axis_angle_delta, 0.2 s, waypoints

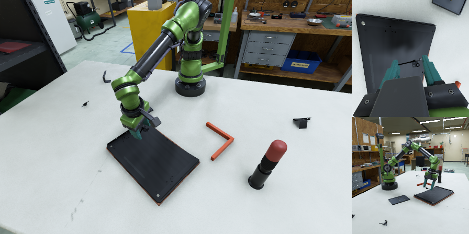R 243 -361 84, -20 11 -97, -56 80 21, 53. Camera 678 -441 542, -65 33 -69, 47 88 -2

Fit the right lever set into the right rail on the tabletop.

position: -2.5 -3.8 -0.7; rotation: -0.66 0.44 -0.61 14.3; gripper: 4.7
